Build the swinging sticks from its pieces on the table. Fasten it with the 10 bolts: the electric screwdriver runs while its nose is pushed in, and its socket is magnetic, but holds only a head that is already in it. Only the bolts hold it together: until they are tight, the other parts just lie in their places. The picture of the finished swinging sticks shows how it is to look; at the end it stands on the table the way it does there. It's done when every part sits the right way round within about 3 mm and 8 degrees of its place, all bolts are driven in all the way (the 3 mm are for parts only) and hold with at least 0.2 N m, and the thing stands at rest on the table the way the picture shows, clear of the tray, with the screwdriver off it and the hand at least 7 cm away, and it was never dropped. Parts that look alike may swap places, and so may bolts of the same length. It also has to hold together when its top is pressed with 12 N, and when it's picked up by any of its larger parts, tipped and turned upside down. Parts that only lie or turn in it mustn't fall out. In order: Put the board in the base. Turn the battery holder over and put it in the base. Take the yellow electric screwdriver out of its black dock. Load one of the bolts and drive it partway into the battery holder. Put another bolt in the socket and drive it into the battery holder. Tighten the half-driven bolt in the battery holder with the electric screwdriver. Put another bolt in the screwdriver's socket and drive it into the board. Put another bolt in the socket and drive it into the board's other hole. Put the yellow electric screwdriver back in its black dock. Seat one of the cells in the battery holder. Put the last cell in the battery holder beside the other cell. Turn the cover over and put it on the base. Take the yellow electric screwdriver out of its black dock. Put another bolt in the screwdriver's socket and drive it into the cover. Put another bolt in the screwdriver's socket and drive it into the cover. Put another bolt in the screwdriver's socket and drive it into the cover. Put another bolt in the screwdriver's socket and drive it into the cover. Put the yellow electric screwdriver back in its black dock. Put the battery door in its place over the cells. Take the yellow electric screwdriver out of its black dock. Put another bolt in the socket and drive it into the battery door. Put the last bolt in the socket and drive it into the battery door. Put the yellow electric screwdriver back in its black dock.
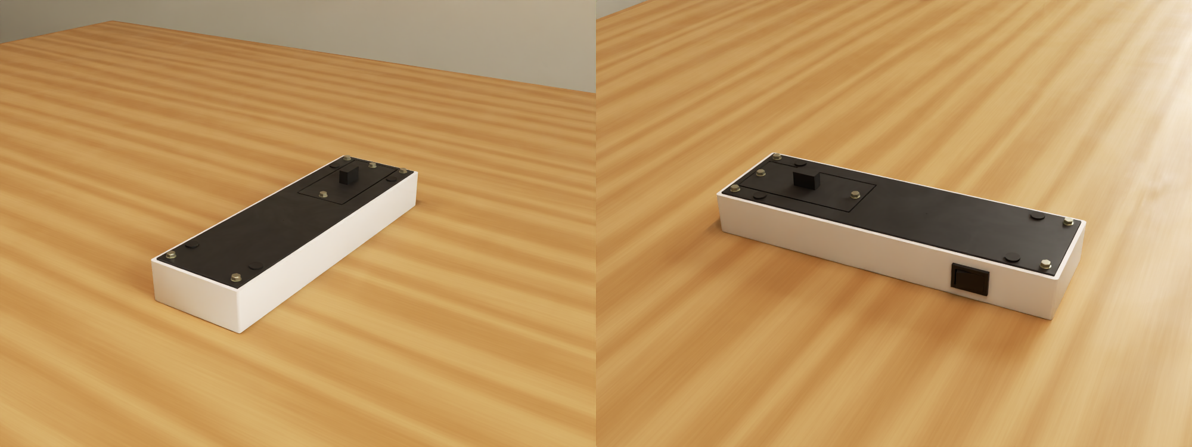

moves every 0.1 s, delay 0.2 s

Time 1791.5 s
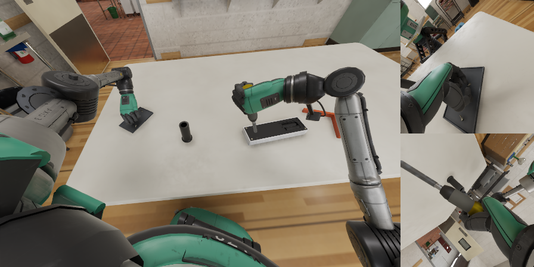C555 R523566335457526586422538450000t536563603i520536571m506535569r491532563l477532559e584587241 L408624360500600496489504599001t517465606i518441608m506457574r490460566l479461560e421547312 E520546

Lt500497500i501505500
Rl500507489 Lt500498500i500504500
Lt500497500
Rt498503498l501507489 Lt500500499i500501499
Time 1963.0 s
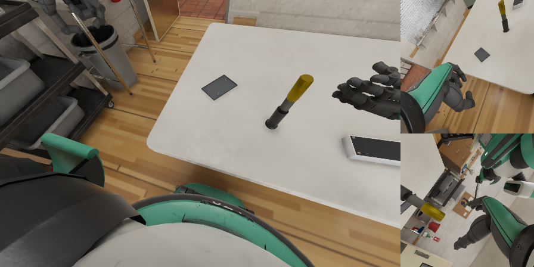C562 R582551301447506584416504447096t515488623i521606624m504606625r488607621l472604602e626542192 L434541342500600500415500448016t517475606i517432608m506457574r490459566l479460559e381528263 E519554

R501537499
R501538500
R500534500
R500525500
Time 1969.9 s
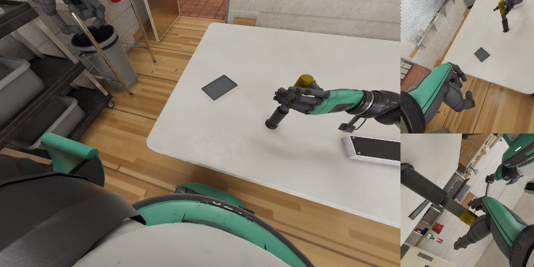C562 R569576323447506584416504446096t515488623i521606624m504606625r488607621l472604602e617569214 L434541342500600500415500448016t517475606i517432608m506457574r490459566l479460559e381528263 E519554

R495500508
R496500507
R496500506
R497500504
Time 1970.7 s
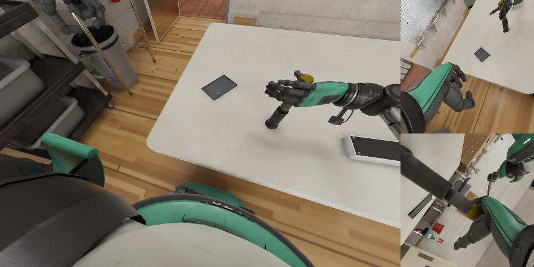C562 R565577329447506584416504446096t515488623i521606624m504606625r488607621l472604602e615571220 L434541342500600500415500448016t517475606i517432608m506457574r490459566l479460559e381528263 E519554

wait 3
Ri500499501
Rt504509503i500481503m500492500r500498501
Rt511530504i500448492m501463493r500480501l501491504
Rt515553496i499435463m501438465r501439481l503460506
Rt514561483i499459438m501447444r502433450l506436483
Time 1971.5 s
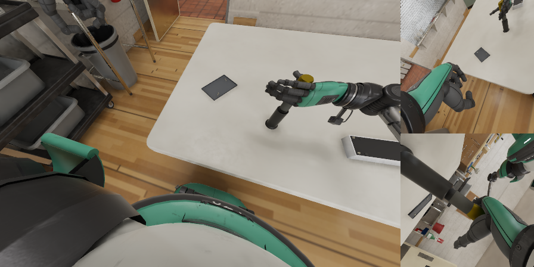C562 R564577330447506584416504447090t517492624i521593627m504601625r488605622l472604602e615571220 L434541342500600500415500448016t517475606i517432608m506457574r490459566l479460559e381528263 E519554

Rt509545480i500489450r503459442l506445453
Rt505523484i500504475m500497475r501490458l502473451
R499500499499500500500t500511491m500500485r500501483l500500467
Rt499508494i500506489m500502486r500503486l500504483
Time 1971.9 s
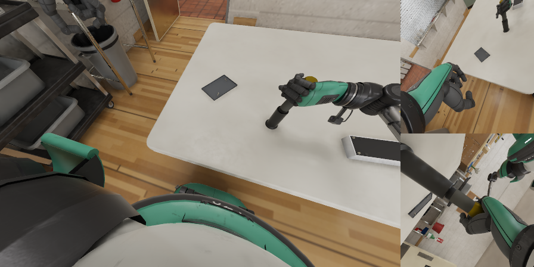C562 R565576330447505585416504447000t533555611i520537575m505539577r490535574l477535575e615571220 L434541342500600500415500448016t517475606i517432608m506457574r490459566l479460559e381528263 E519554

Rt500506494i500507488m500503485r500505486l499507481
R501500496t501503497i500508488m500504485r500506485l500508481
Rt501505497i500509487m500505484r499507486l501508482
R501500496t500505497i501510486m500506485r499508485l501508482
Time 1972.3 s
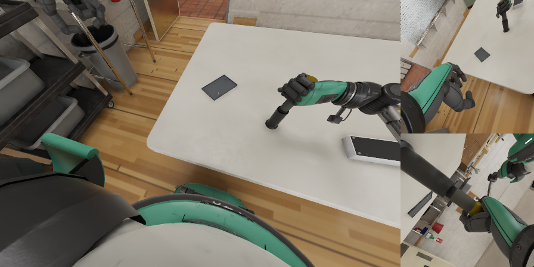C562 R564576330447505584416505446000t534560605i520535573m505537574r491533570l478532568e615571221 L434541342500600500415500448016t517475606i517432608m506457574r490459566l479460559e381528262 E519554

R500499497498500499500m500507484r499509485
R499496498498500498500t499503498r499510484l501508481
R497492499499501497500i500510487m500508483
R497486500499501497500r499510483
R497480501499500497500i500510487m500508482l501508481
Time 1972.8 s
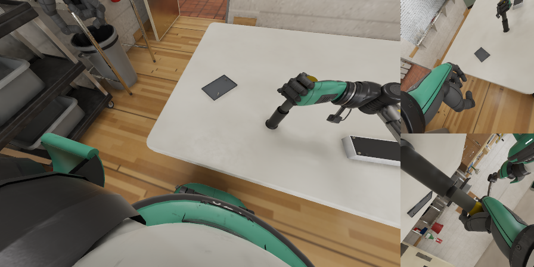C562 R564576330446505584416505446000t535561604i520535572m505537573r491533569l478532567e615571221 L434541342500600500415500448016t517475606i517432608m506457574r490459566l479460559e381528262 E519554

R497475502499500497500r499510483
R498472501r499510483
R499469500m500508482r499510482l501508481
R500467500
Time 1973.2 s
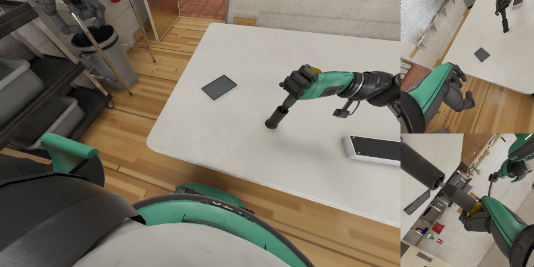C562 R563569331447507585416508447000t535561604i520535571m506536573r491532568l479531566e616568222 L434541342500600500415500448016t517475606i517432608m506457574r490459566l479460559e380528263 E519554

R500467500m500508481l501508480
R501467500
R500470500r499510482
R500474499m500508481l501509480
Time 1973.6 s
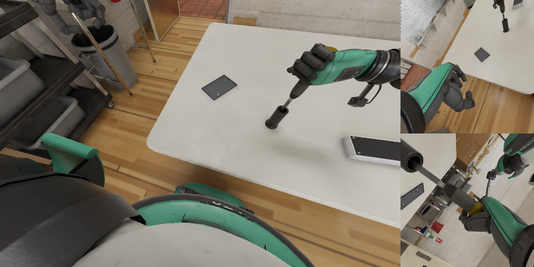C562 R562557331447507585416509447000t535560604i520535571m506536572r491532567l479531565e619564224 L434541342500600500415500448016t517475606i517432608m506457574r490459566l479460559e380528263 E519554

R500481499t499503499l501509479
R500486499i500511488
R500493499m499508481r499511482l501509479
R500496500
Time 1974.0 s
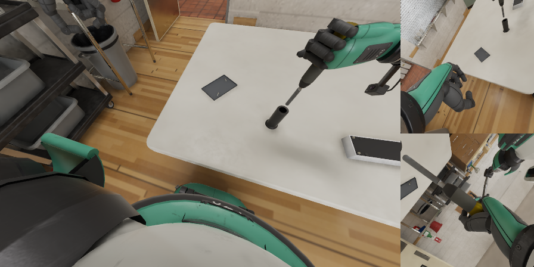C562 R563547331447508585416509447000t535560604i520534571m506535572r491531567l479531565e620561226 L434541342500600500415500448016t517475606i517432608m506457574r490459566l479460559e381528263 E519554

Rm499508480
hold
hold
hold
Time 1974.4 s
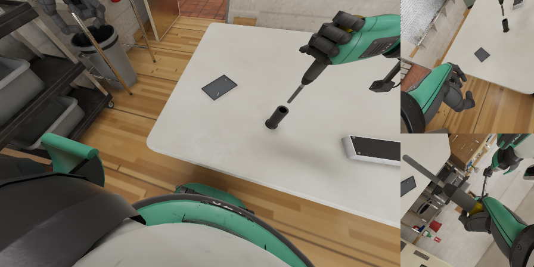C562 R563545331447507585416509447000t535560605i520534570m506535571r491531567l479530565e620560226 L434541342500600500415500448016t517475606i517432608m506457574r490459566l479460559e381528263 E519554

hold
Ri500512489
hold
hold
hold
hold
hold
Rl500509480
hold
Rr498511482
Rl500508480
Ri500512490l499508480
hold
hold
hold
Rr499511482
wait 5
R497497499
R493493499
R487487498499499500500
R480481498
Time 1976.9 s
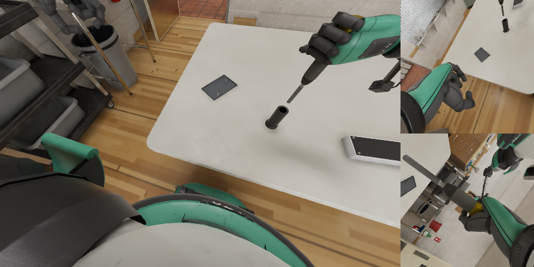C562 R562545331447507585416509447000t535560605i519534571m505535571r491531566l478530564e620560226 L434541342500600500415500448016t517475606i517432608m506457574r490459566l479460559e381528263 E519554

R473474499499498500500
R468468499
R466465499
R464466498500498500500
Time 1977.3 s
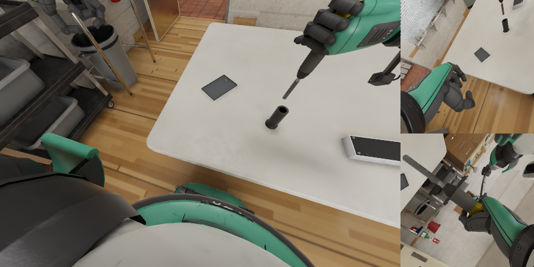C562 R555538331446508584417508446000t535560605i519534571m505535571r491531566l478530564e620559230 L434541342500600500415500448016t517475606i517432608m506457574r490459566l479460559e380528263 E519554

R464466497
R464467497499498500500i500512490
R465467498
R464467498499498500500
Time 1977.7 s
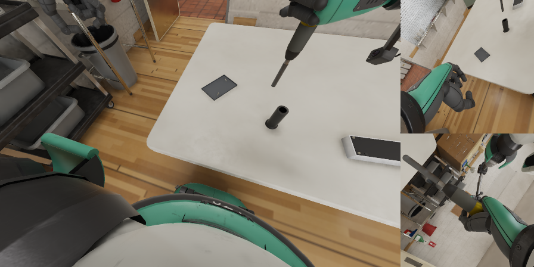C562 R541525330444507583418508444000t535560605i519534571m505535571r491531566l478530564e618554239 L434541342500600500415500448016t517475606i517432608m506457574r490459566l479460559e381528263 E519554

R464466498
R464466498500498500500
R465466498
R465466498499499500500r499512483
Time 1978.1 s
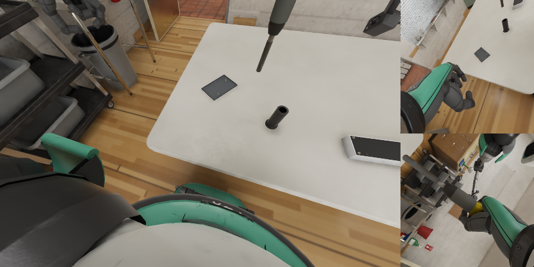C562 R526512330442508581419507442000t535560605i519535571m505535571r491530566l478530564e615547250 L434541342500600500415500448016t517475606i517432608m506457574r490459566l479460559e381528263 E519554

R468468498499499500500
R471472498499498500500i501512490
R479479499
R486487499
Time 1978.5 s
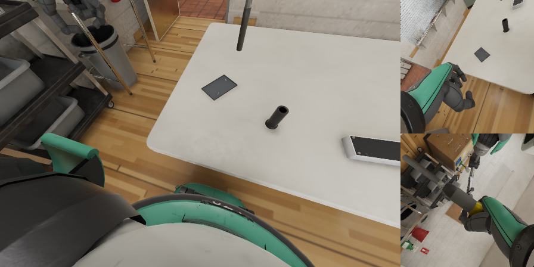C562 R512499329441509580420507440000t535560605i519535571m505535571r491530566l478530564e609537260 L434541342500600500415500448016t517475606i517432608m506457574r490459566l479460559e381528263 E519554

R493493499r499512484
R498496499
Rt499503498
hold
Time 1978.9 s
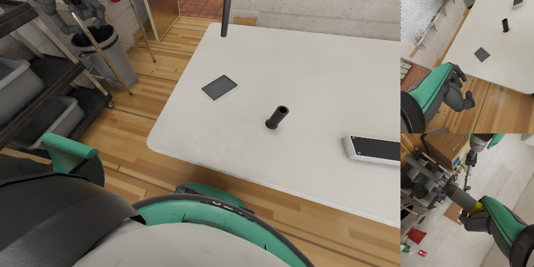C562 R505493329440509579421507439000t535560605i519535572m505535571r491530566l478529564e605532264 L434541342500600500415500448016t517475606i517432608m506457574r490459566l479460559e381528263 E519554

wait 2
Rr498512484 B500499499
B502493490
Ri501511488 B504483475
B506471458
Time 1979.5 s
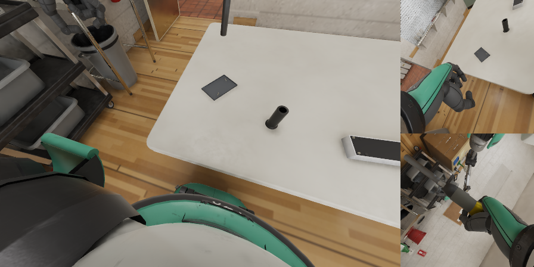C562 R505492329440509579421507439000t535561604i520536572m505535571r491530566l478529564e605532264 L434541342500600500415500448016t517475606i517432608m506457574r490459566l479460559e381528263 E519554

B508461445
Ri501510488 B510454434
B510450428
B509449426
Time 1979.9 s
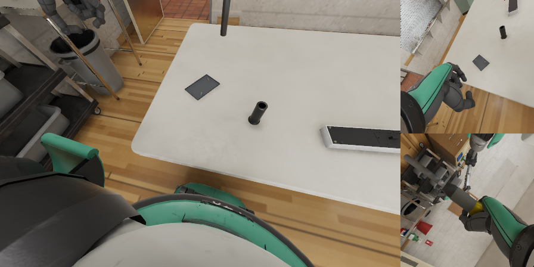C563 R505491334442509581420507441000t535561604i520535572m505535571r491530566l478529564e605531266 L435540348501600500414500450016t517475606i517432608m506457574r490459566l479460559e380527270 E519554

Rr499512485 B509451429
B509456437
B508465449
R497499500500500499500r498512485 B505475465
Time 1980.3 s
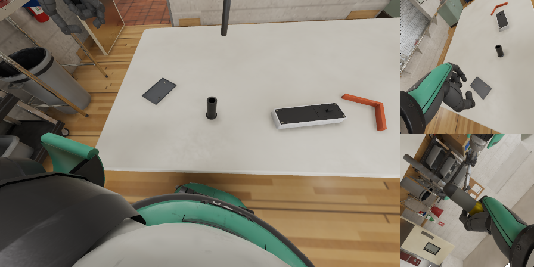C563 R509491333441509580420506440000t535561604i520535572m505535571r491530566l478529564e607531267 L438540347500600500414500449016t517475606i517432608m506457574r490459566l479460559e383527269 E519554

Ri500510487 B503488482
hold
hold
Rm500509481
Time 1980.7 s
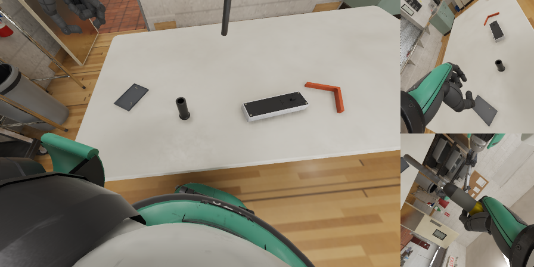C563 R504492334440508579421507439000t535561604i520535571m505534571r491530566l478529564e602532269 L432541347499600500414499448016t517475606i517432608m506457574r490459566l479460559e377527268 E519554

hold
Rl500509481
hold
hold
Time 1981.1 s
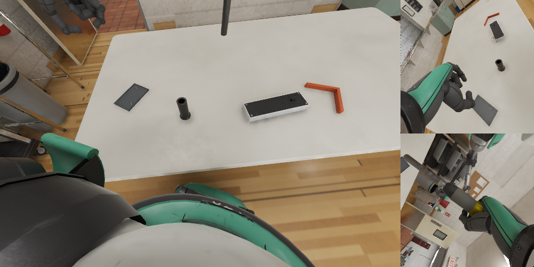C562 R499491330440508579421507439000t535561604i519535571m506534571r491530566l478529564e599531265 L428540343500600500415500448016t517475606i517432608m506457574r490459566l479460559e375526264 E519554

hold
hold
Ri501510487m499509482
hold
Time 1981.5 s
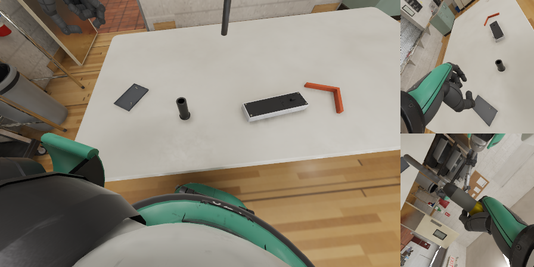C562 R499491330440508579421507439000t535561604i519535571m506534571r491530566l479529564e599531266 L428540343500600500415500448016t517475606i517432608m506457574r490459566l479460559e374526264 E519554

Rr499512486
hold
hold
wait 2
Ri501510486
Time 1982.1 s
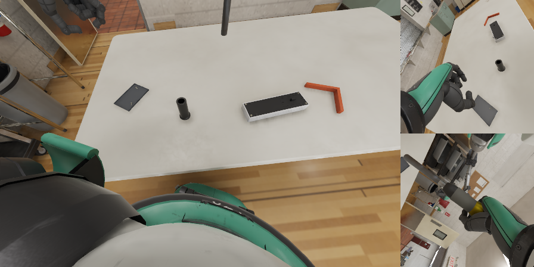C562 R499491330440508579421507439000t535561604i520535571m505535571r491531566l479529564e599531266 L428540343500600500415500448016t517475606i517432608m506457574r490459566l479460559e374526264 E519554

E502490
Rr498512486 E505475
E506464
E505469
hold
Rr498512485
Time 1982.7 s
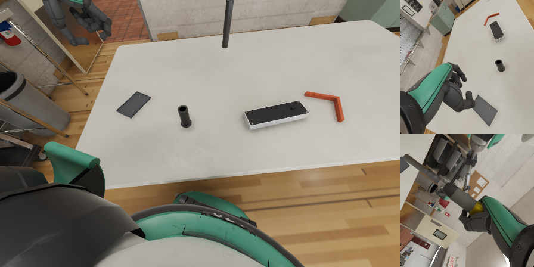C560 R502494330440508580421507439000t535560604i520535571m505535571r491531566l479529564e602533265 L431543343500600500415500448016t517475606i517432608m506457574r490459566l479460559e377529264 E519550

Ri500510487
hold
hold
hold
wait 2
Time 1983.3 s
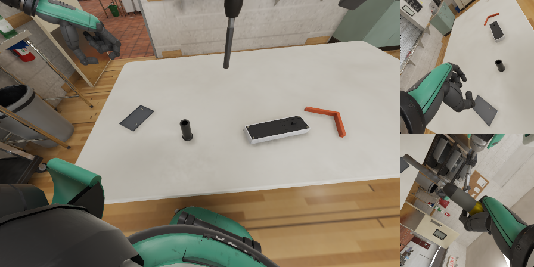C555 R499495327442508581419507441000t535560604i520535571m505535571r491531566l479529564e597535259 L429544341500600500413500450016t517475606i517432608m506457574r490459566l479460559e373531264 E520546

Ri501511488
Rr499512485
hold
Rl499509481
hold
hold
hold
hold
hold
Rm499509483
Rr498512485
hold
hold
hold
Rm500509482l500509481
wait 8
Rm499509482
hold
hold
hold
Ri500511489
hold
hold
Rl499509481
hold
hold
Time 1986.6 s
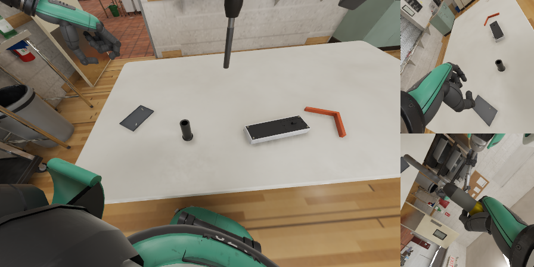C555 R499495327442508581419507441000t535561604i519535572m505535571r491531566l478529564e597535259 L429544341500600500413500450016t517475606i517432608m506457574r490459566l479460559e373531264 E520546

Ri501510487
hold
hold
Rr499512484
hold
hold
hold
hold
Rl500509481
Rr498512485
hold
hold
Ri501510486
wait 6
Ri501509486
hold
hold
Rm500509482l500509482
hold
Rr499512486
hold
Ri501510487
hold
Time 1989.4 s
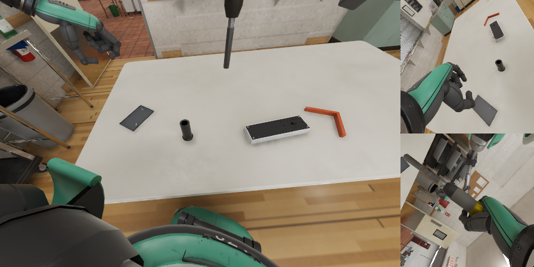C555 R499495327442508581419507441000t535561604i520535571m506535571r491531566l479529564e597535259 L429544341500600500413500450016t517475606i517432608m506457574r490459566l479460559e373531264 E520546

Rm499509482
hold
hold
Rl499509482
hold
Rr498512485
hold
hold
hold
hold
hold
hold
Ri501510488
hold
hold
hold
hold
hold
hold
Ri501510487
hold
hold
hold
Rl500509482
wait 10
Ri500510486
hold
hold
L500500500
L499503501
L499509504500501500500
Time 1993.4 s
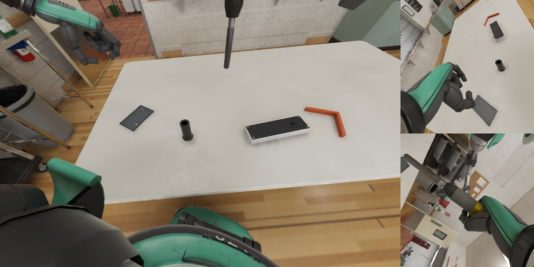C555 R499495327442508581419507441000t535561604i519535571m505535571r491530566l479529564e597535259 L429544341500600500413500450016t517475606i517432608m506457574r490459566l479460559e373531264 E520546

L497517509500503499500
L497525513499504499500t500498500i500502500
L495533517499505499500i500503499
Ri501509486 L495538520499506499500t500494499i501506498m500500497r500500498l500500498
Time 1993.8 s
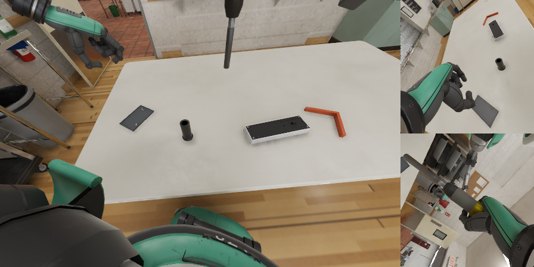C555 R499495327442508581419507441000t535561604i519535571m505535571r491530566l479529564e597535259 L428548343500600500412500452016t517475606i517432608m506457574r490459566l479460559e373531264 E520546

L495540522500506498500t501491497i502509496r500500497
L495539522500505498500t501491497m500500497r500500497l500500497
L494539522500505498500t501491497i501508497m500500497r500500497
L494539522501504499500t500504502i499495503m500500502r500500502l500500502
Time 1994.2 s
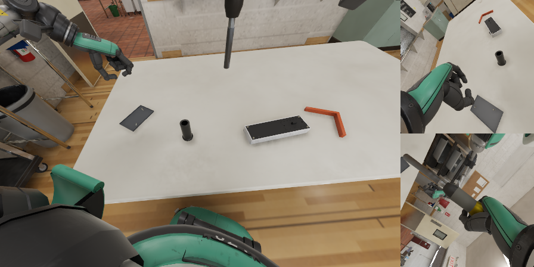C555 R499495327442508581419507442000t535561604i519535571m505535571r491530566l479529564e597535259 L426564352503600498408502460004t517467604i519440605m506457572r490459564l479460558e374531268 E520546

L494540522501504499500m500500502r500500502l500501503
L494539521501504499500t499505503i499497503m500500504r500500503
L494540521501504499500i500502500l500500501
L493540521501503499500t500494498i501508497m500500499r500500499l500499499
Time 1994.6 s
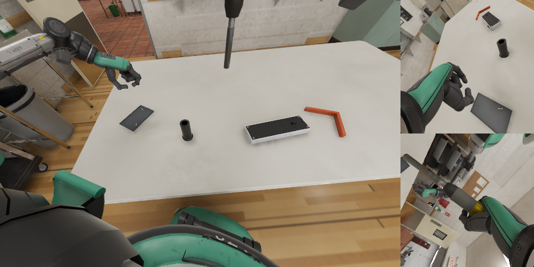C555 R499495327442508581419507442000t535561604i519535571m505535571r491530566l479529564e597535259 L424580361505600497406503466006t518468605i518437607m506457572r490460565l479461559e377531275 E520546

Ri501509486 L492540519501503499500t501489495i502511495m500500497r500500497l501500497
L490540518502503500500t500500501i499499501m500499501r500500501l500500501
L489540516502503501500t500504502i499495503m500500502l500500501e516508521
L488539514502502501500l500500502
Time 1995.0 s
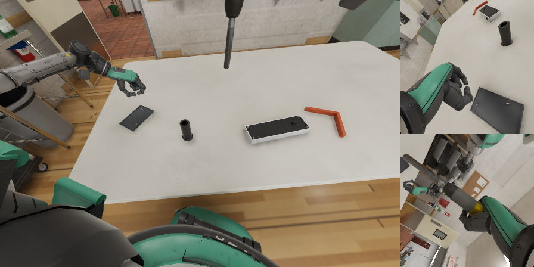C555 R499495327442508581419507442000t535561604i520535571m505535571r491530566l479529564e597535259 L421597369506600498405505470000t518461603i519446604m507457571r490460563l479461558e383533285 E520546

L487535512502502501500
L487531508502501502500
L490522505502501502500
L493514502
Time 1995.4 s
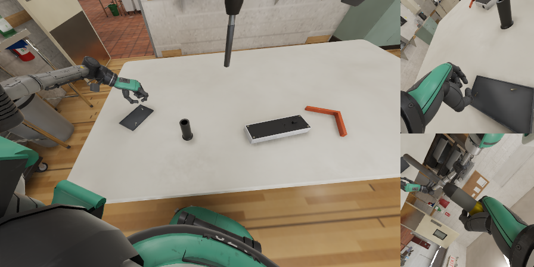C555 R499494326442508581419507442000t535561604i520535571m505535571r491530566l479529564e597534259 L416612375505600499404505474004t517467606i518440608m507457574r490460566l479461560e390537293 E520546

L497506501
hold
Rr499512486
hold
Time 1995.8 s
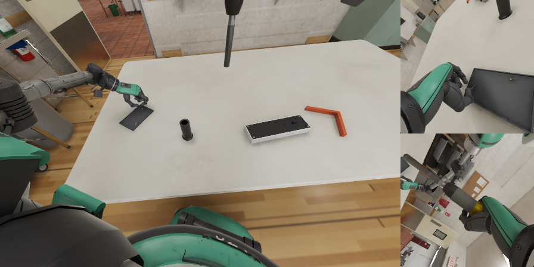C555 R499494326442508581419507441000t535561604i520535571m505535571r491530566l479529564e597535259 L414617376504600501403504474004t518467606i518440608m507457574r490460566l479461560e393540295 E520546

hold
hold
hold
Rr498512486
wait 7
Ri501509485
hold
hold
hold
hold
Ri501510486
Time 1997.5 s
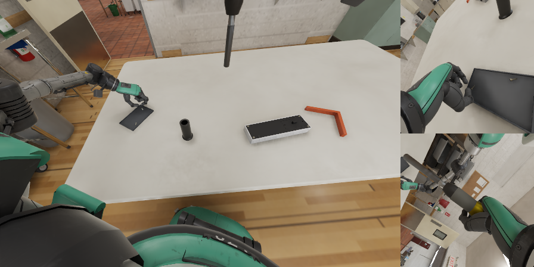C555 R499494326442508581419507441000t535560604i520535571m505535571r491531566l479529564e597535259 L414617376504600501403504474004t518467606i518440608m507457574r490460566l479461560e393540295 E520546

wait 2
Ri501510487
Rl499509482
hold
L500501498500502500500
L500504497500504500500
L500508496500505500500
L500511495500506500500
L500510496500505501500
L500507498
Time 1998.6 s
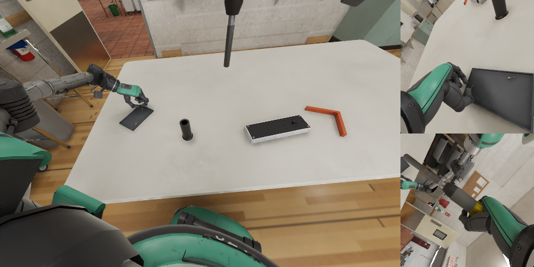C555 R499494326442508581419507441000t535560604i520535571m505535571r491531566l478529564e597535259 L414619375504600501402504479004t518467606i518440608m507457574r490460566l479461560e394541296 E520546

Rl500509482
hold
L500499500
Ri501510488
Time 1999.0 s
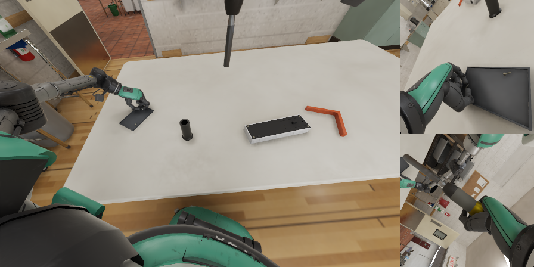C555 R499494326442508581419507441000t535560604i520535571m505535571r491531566l478529564e597535259 L414622374503600501402503483004t518467606i518440608m507457574r490460566l479461560e395543297 E520546

hold
hold
hold
Ri501510487 L500501500
L500502500
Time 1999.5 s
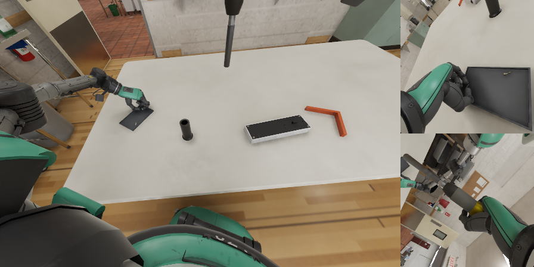C555 R499494326442508581419507441000t535561604i520535571m505535571r491530566l479529564e597535259 L414622374503600501402503483004t518467606i518440608m507457574r490460566l479461560e395543297 E520546

L500502499
L500501499
L500502500
Rr499512485 L500503500i500499500
